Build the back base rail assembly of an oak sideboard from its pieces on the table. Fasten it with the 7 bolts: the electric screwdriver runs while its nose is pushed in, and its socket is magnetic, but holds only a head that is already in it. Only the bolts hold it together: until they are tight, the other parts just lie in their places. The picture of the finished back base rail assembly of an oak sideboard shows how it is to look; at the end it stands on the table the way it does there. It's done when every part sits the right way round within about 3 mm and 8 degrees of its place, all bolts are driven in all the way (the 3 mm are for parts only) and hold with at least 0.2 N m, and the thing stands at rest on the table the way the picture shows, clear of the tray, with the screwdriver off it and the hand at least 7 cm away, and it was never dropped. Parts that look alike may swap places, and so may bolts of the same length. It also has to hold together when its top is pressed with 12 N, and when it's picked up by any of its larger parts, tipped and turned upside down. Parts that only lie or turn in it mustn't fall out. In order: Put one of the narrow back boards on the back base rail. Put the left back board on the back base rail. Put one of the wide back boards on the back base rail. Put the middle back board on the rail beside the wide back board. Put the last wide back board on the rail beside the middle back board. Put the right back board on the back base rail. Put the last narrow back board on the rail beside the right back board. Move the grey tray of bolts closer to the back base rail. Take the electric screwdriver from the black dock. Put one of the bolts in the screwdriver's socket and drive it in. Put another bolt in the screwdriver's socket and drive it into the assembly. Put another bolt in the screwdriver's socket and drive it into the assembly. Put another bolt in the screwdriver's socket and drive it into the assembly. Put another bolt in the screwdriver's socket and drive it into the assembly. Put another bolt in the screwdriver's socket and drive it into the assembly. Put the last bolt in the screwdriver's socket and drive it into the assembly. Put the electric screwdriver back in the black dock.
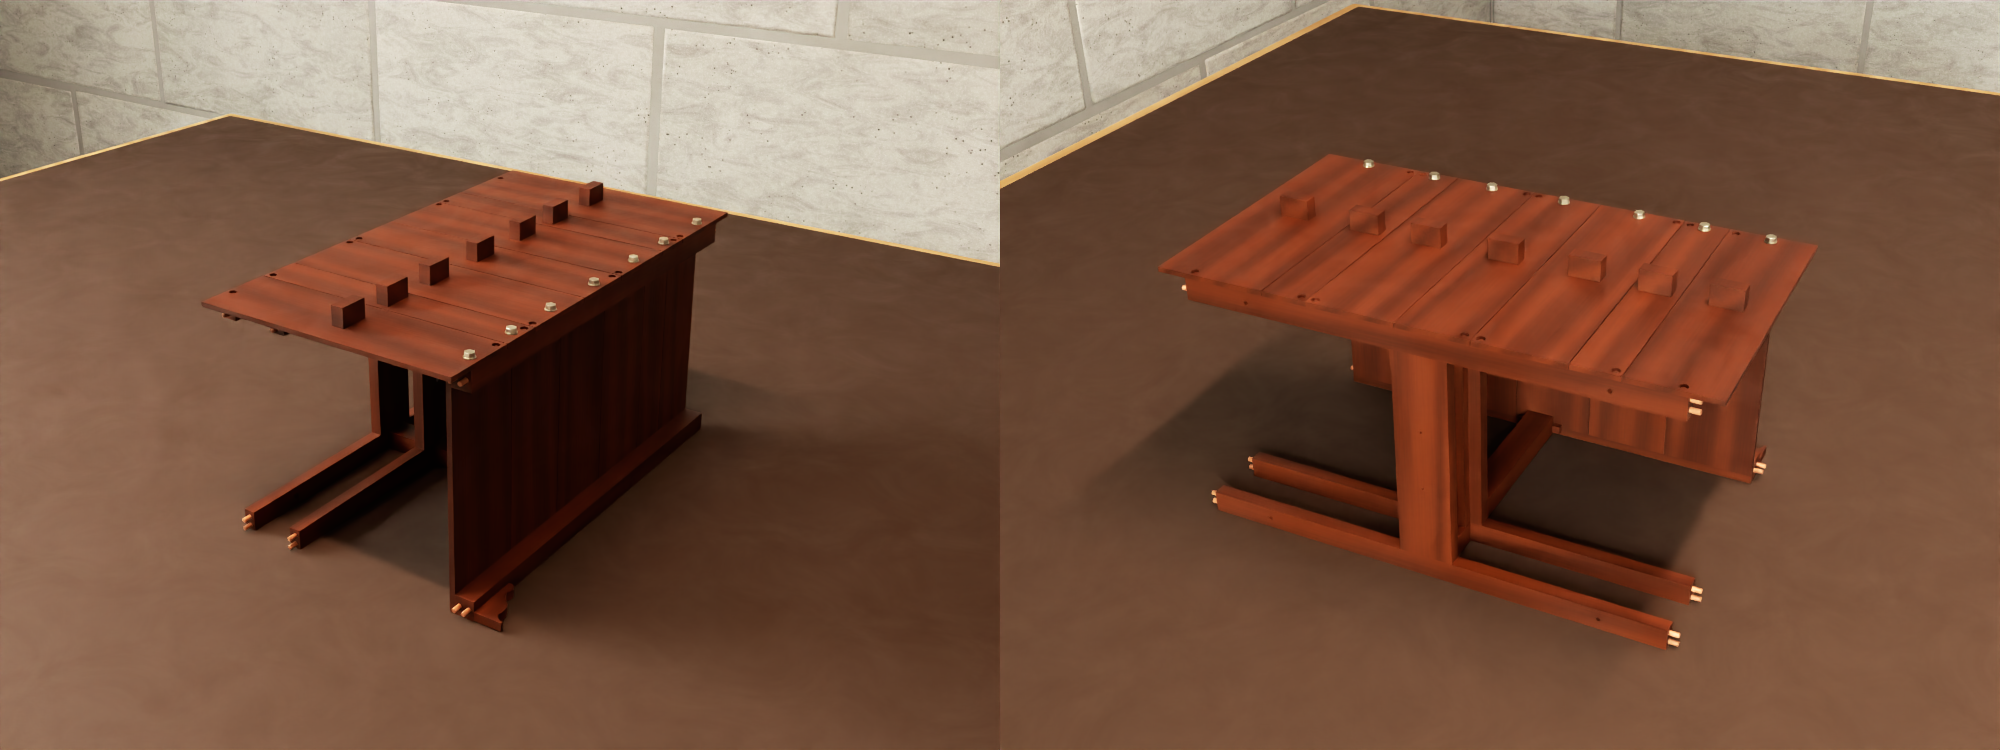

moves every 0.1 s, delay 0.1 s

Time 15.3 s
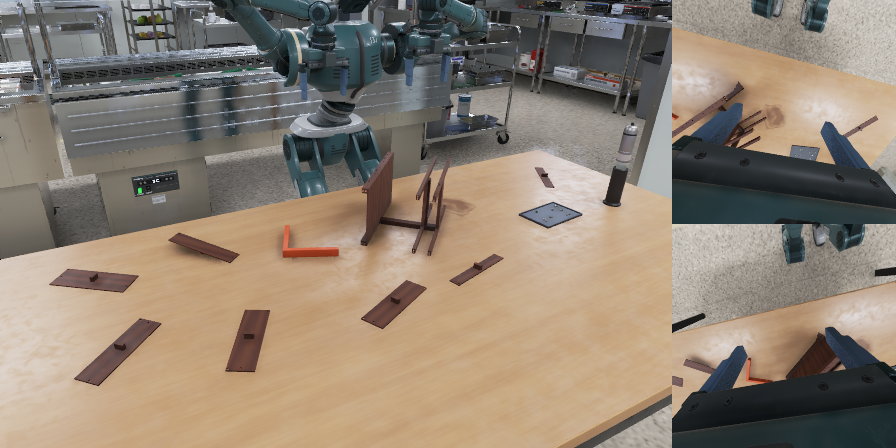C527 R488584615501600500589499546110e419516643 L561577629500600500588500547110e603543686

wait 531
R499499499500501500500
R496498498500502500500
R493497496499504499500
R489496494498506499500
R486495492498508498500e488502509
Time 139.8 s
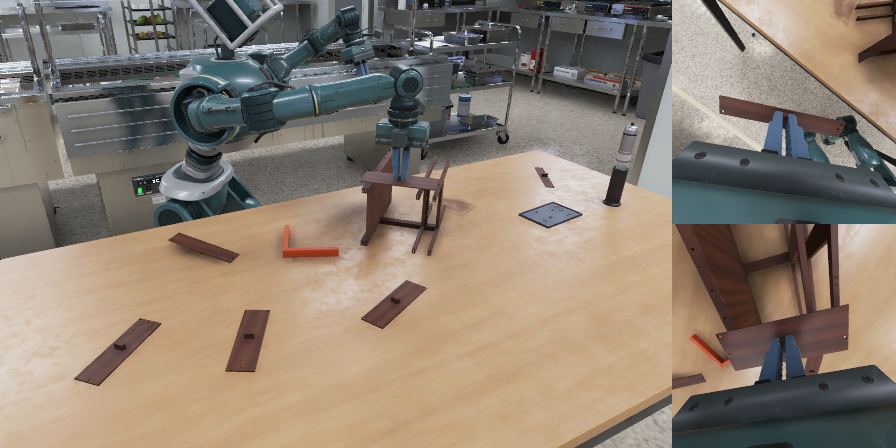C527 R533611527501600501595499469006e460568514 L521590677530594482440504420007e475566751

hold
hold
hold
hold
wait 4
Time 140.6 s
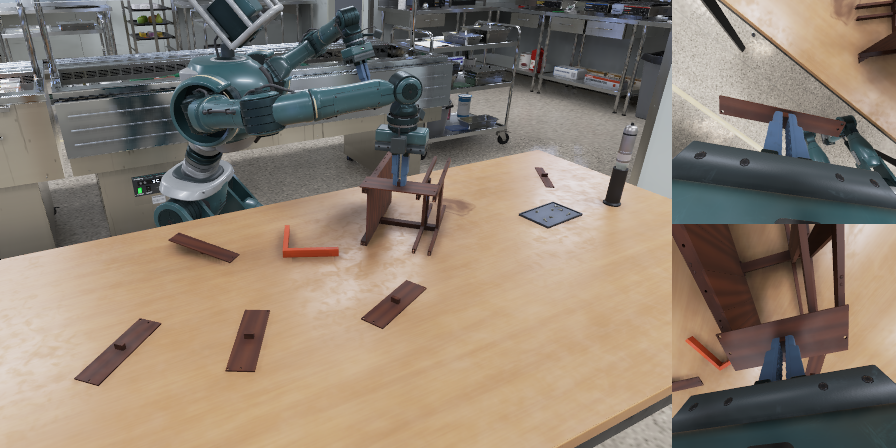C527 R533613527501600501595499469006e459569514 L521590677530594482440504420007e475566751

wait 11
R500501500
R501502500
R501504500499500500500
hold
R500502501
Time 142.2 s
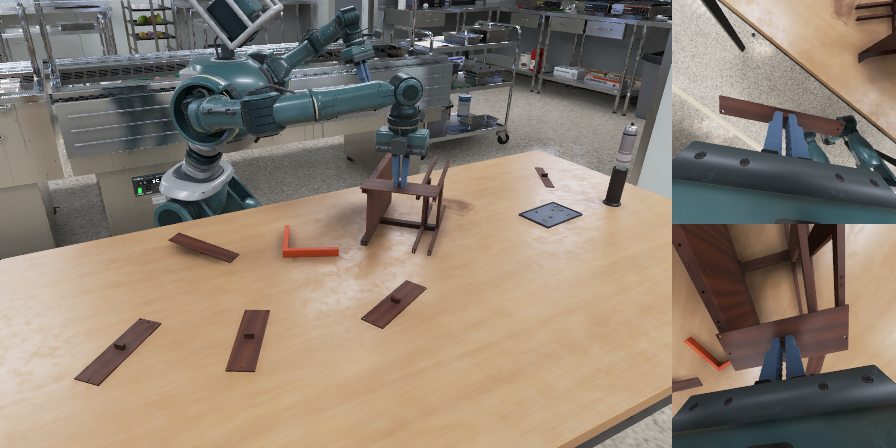C527 R534614527501600500595499469006e460569514 L521590677530594482440504420007e475566751

R500502500
R500503500
R500503500
R500503500
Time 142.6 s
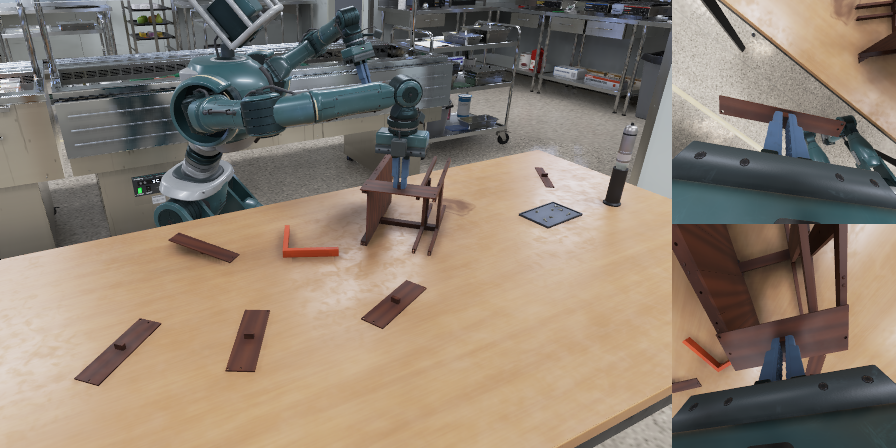C527 R534615528501600500595499469006e460569514 L521590677530594482440504420007e475566751

hold
R501502500
hold
hold
R500502500
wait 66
R500501500
R500500500500500500519
hold
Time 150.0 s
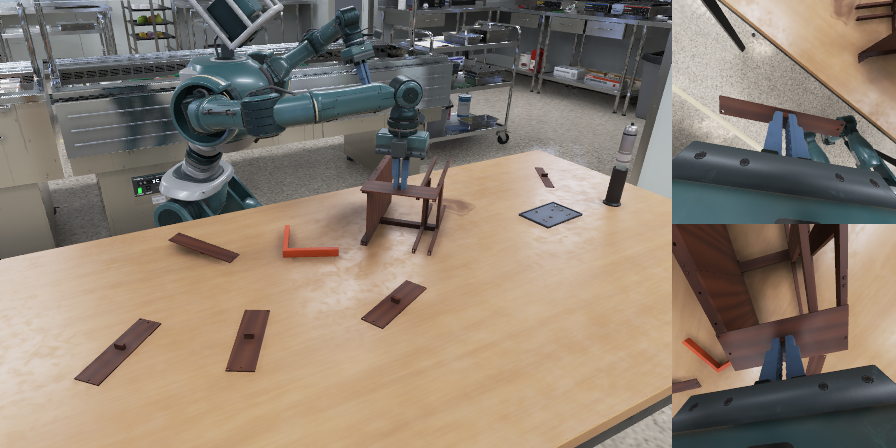C527 R534616528501600500595499469006e460569514 L521590677530594482440504420007e475566751

hold
hold
R500499500
R500492500
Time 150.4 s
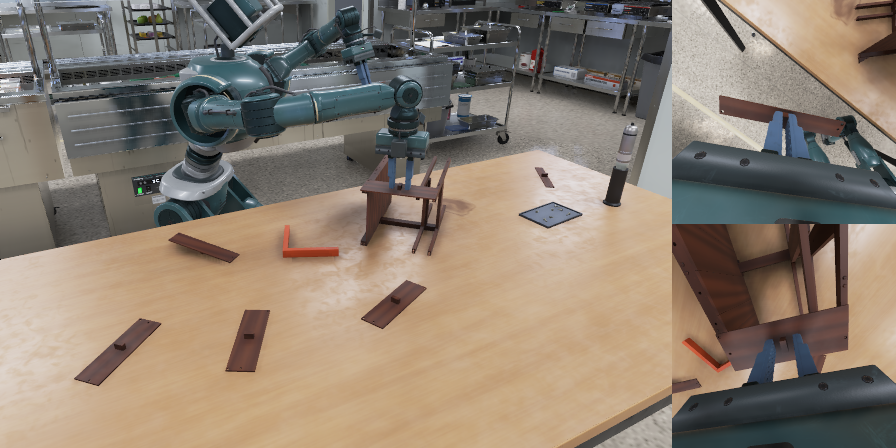C527 R534616528501600500595499469025e460569514 L521590677530594482440504420007e475566751

R500484499
R497483497500501500500
R493487493500503501500
R485494483500507500500
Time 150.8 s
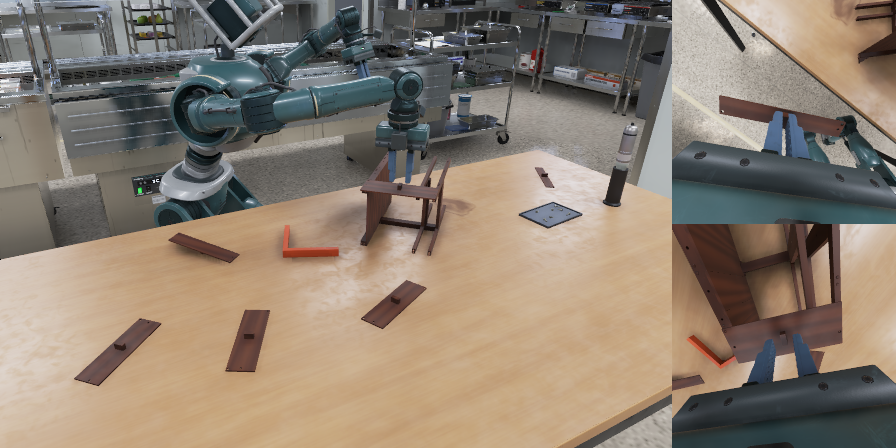C527 R533611527501600500595499469025e460567514 L521590677530594482440504420007e475566751

R477500473500512500500
R470507466500515500500
R467511464500515500500
R466514462500516500500
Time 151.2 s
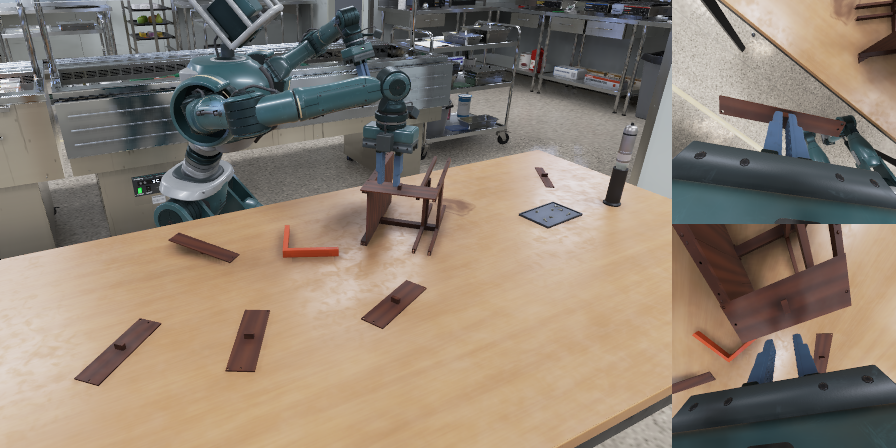C527 R525610517501600500589499455025e451568508 L521590677530594482440504420007e475566751

R467515462500516501500
R467516462500516501500e467508487
R467516462500516500500
R467515463500516500500
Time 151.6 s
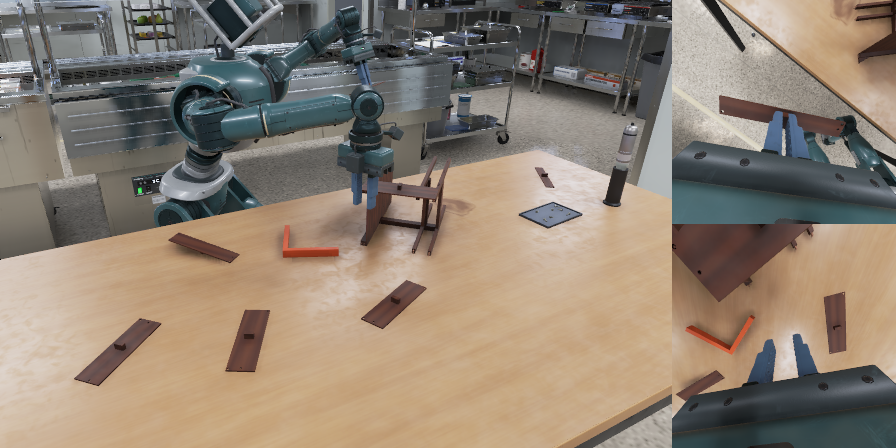C527 R510617501500600499576499435025e436573500 L521590677530594482440504420007e475566751

R467516463500516500500
R467515463500516500500
R466515462500516500500
R467515463500516500500
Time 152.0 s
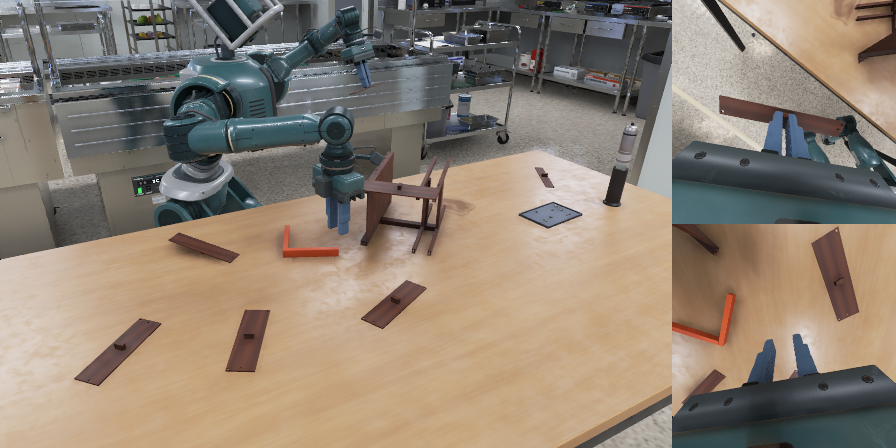C527 R496623485501600500559499419025e422577497 L521590677530594482440504420007e475566751

R467516463500516500500
R468516464500515500500
R467515463500516501500
R468515463500516500500
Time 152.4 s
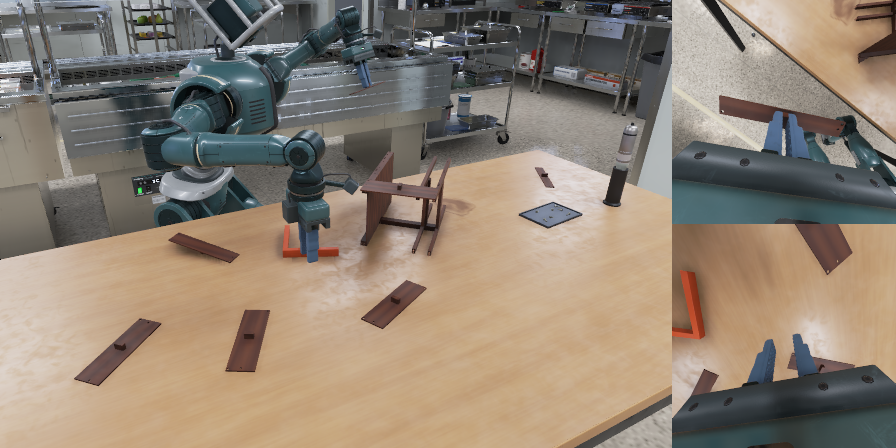C527 R482630469501600500538500408025e412581496 L521590677530594482440504420007e475566751

R468517462500516500500
R468518462500516500500
R468520463499515500500
R470523466499514500500
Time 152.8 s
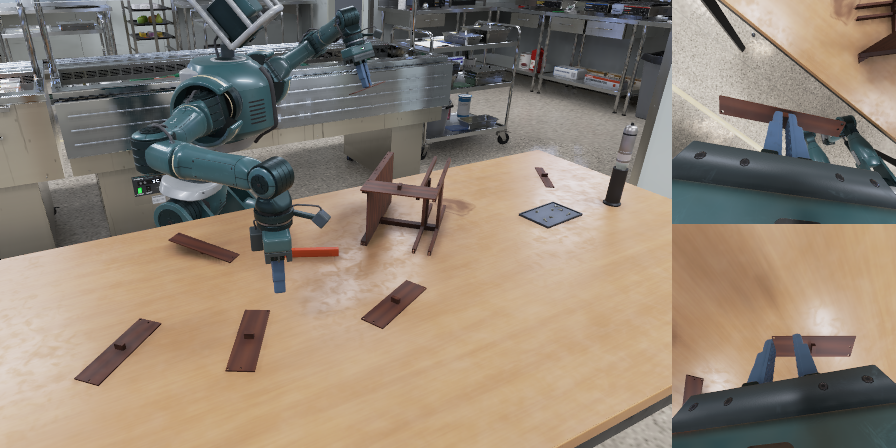C527 R469637453501600500516500401025e407583496 L521590677530594482440504420007e475566751

R475524472500512500500
R483522482500509501500
R491518491499505500500
R498510497
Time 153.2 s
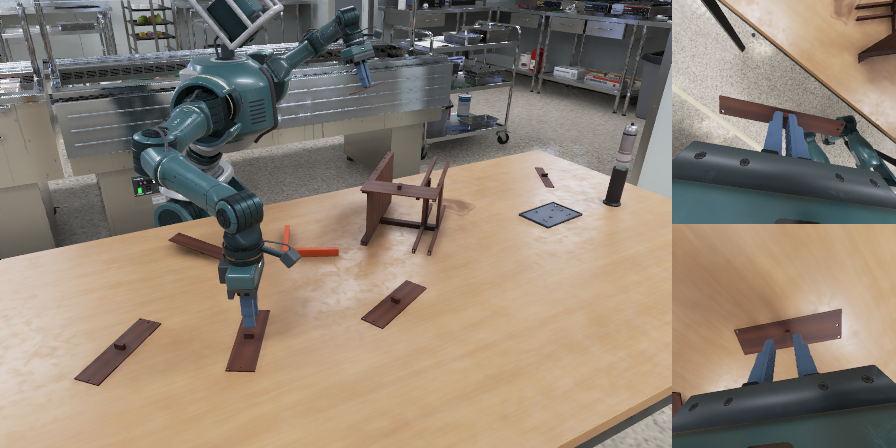C527 R458646441500600500498500400025e407584496 L521590677530594482440504420007e475566751

hold
hold
hold
hold
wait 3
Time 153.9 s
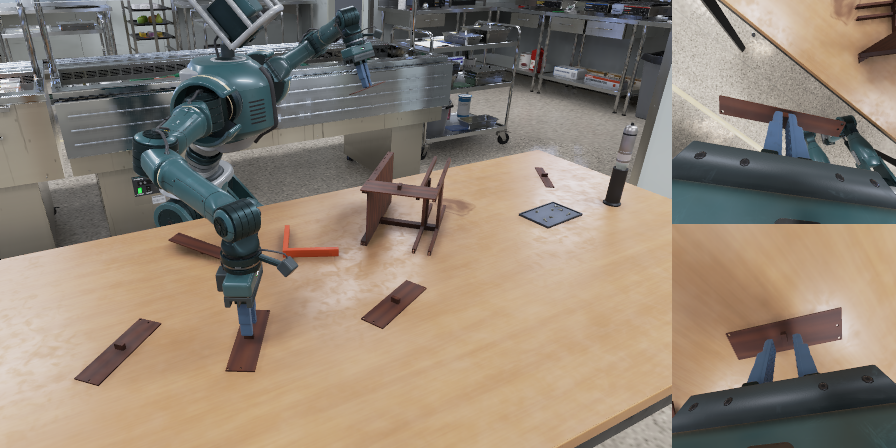C527 R458649441501600499497499400025e407585496 L521590677530594482440504420007e475566751

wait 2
R499503500
R499508500500500501500
R499512500
R500512500
R500508500
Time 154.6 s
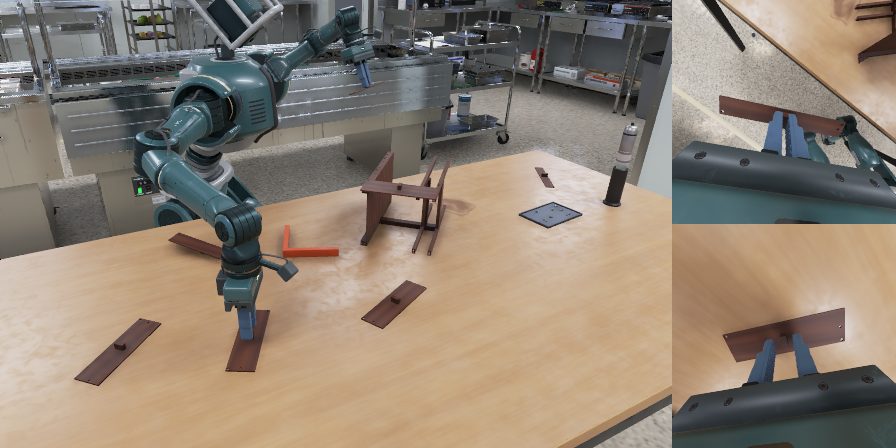C527 R457652441500600499497499400025e408585496 L521590677530594482440504420007e475566751

hold
hold
R500500500500500500474
hold
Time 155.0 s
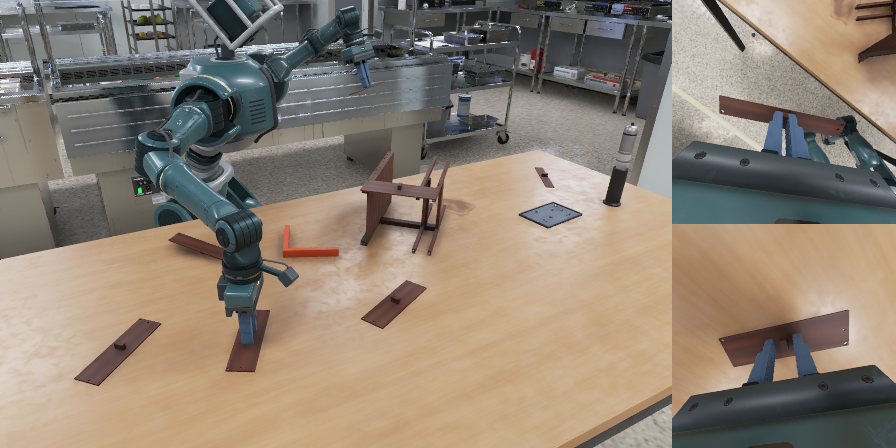C527 R457654441500600499497499400025e408585496 L521590677530594482440504420007e475566751

hold
hold
hold
hold
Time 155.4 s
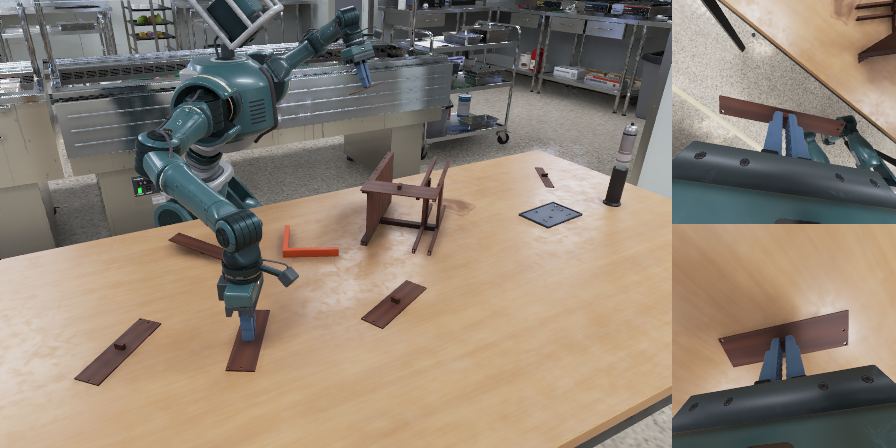C527 R457654441500600499497499400006e408585496 L521590677530594482440504420007e475566751

R500499500
R500493500
R500486499
R500483499
R499485500
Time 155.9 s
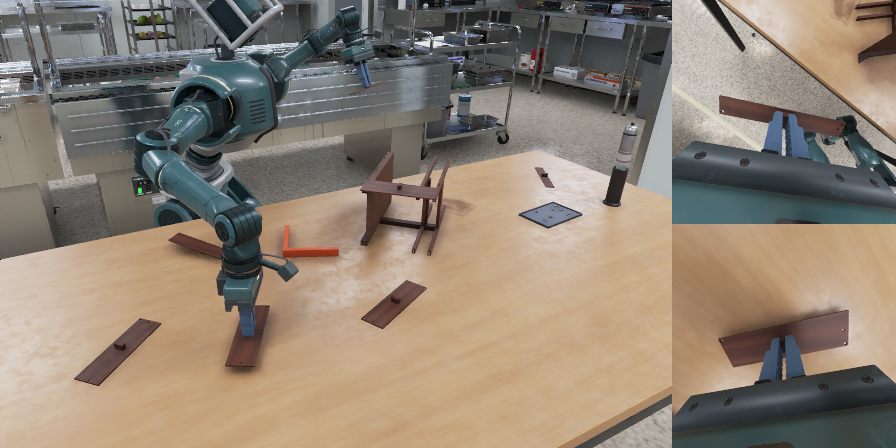C527 R457650440500600499497499400006e408585496 L521590677530594482440504420007e475566751

R499491500
R500497500
hold
hold
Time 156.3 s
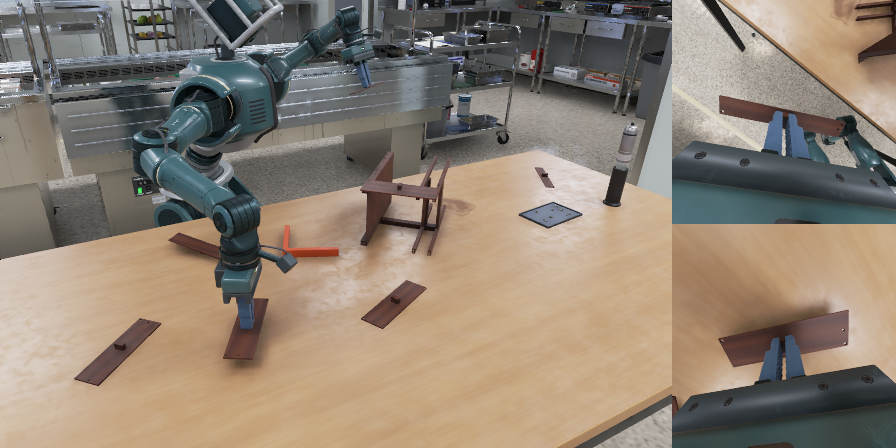C527 R457647440500600499497499400006e407585496 L521590677530594482440504420007e475566751

hold
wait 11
R502493503500501500500
R506484508500503499500
R514478518500508498500
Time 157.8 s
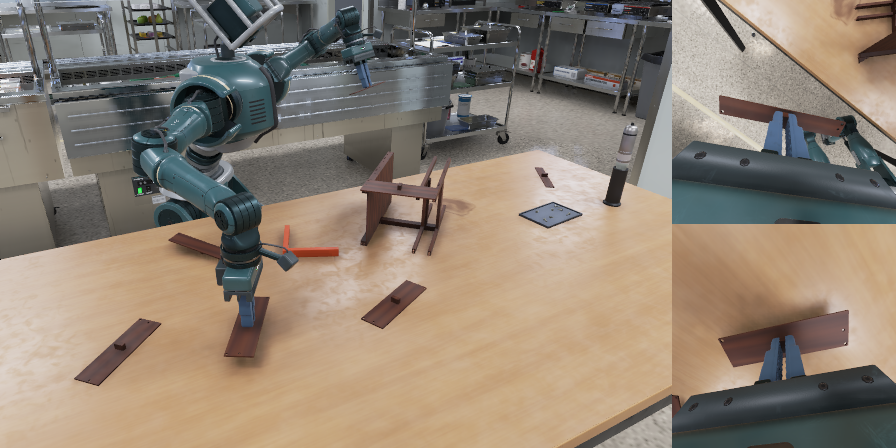C527 R458645441500600499496499400006e407585496 L521590677530594482440504420007e475566751

R523476528501513498500
R529477535501516498500
R531478538501517497500
R531479540502518496500
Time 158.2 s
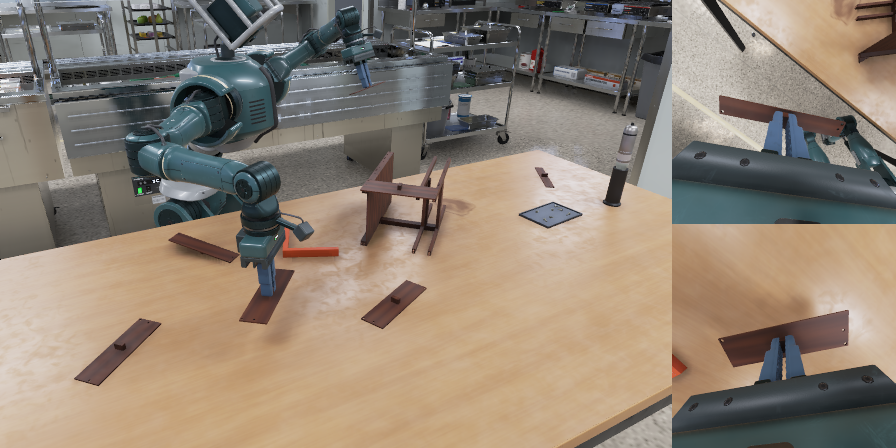C527 R468635453503600499477500403006e404584496 L521590677530594482440504420007e475566751

R531480541502518496500
R532481541502518497500e508493499
R533481541502518497500
R532482540503518497500
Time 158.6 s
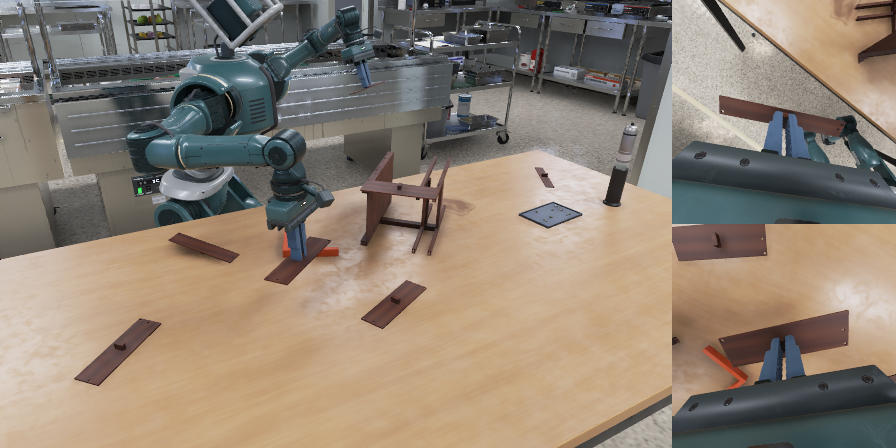C527 R481627471508600500452504412006e406582496 L521589677530594482440504420007e475566751

R533482540503519496500
R533481541503519496500e519490500
R533481542503518497500 Le500502499
R533481541503518497500e525487502
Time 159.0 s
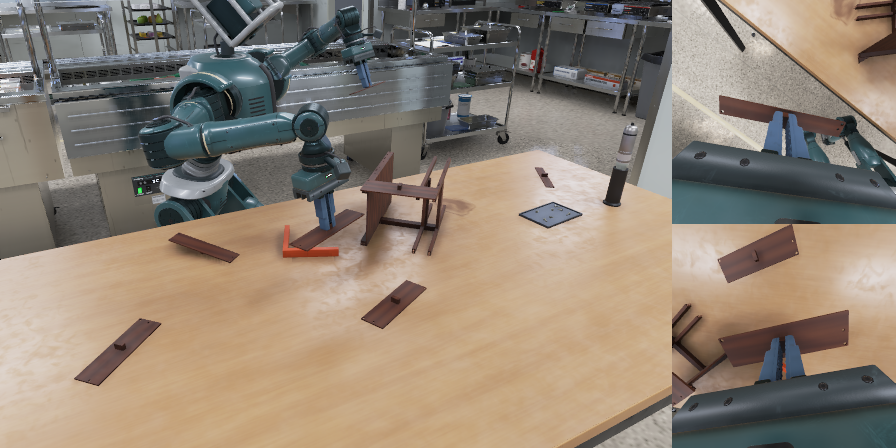C527 R494619488513599501431510428006e413579496 L521589677530594482440504420007e475565751

R533482540503518497500 Le501503499
R533479540503518496500e527482505
R532483540504518497500
R533480540504518497500
